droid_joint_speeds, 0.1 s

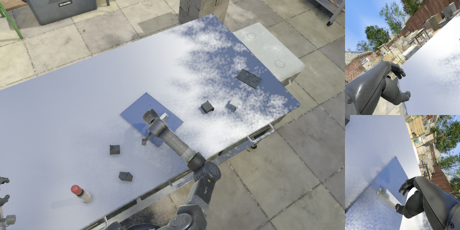R joints 41 46 -29 92 30 -67 -3, 592 -397 77, 15 -42 -89, 95 30 2, 31, tips 15 24 124, 24 70 125, 6 70 125, -10 41 66, -22 39 59. L joints 36 60 -13 122 53 -64 24, 514 291 258, 41 -11 -91, -87 24 -42, 43, tips 15 -17 124, 24 -76 125, 7 -76 125, -10 -40 66, -21 -39 60. Torso joints 252. Base. Camera 23 -128 1244, 41 -28 -87, -50 -87 4

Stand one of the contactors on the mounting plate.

[0.05, 0.09, 0.14, 0.28, 0.20, -0.21, 0.08, 0.68, 0.000, 0.000, 0.000, 0.000, 0.000, 0.000, 0.000, 0.000, 0.000, 0.000, 0.000, 0.000, 0.000, 0.000, 0.000, 0.57, -0.32, -0.46, 0.11, -0.23, -0.55, 0.11, 0.55, 0.000, 0.000, 0.000, 0.000, 0.000, 0.000, 0.000, 0.000, 0.000, 0.000, 0.000, 0.000, 0.000, 0.000, 0.000, 0.000, 0.000, 0.000, 0.00]
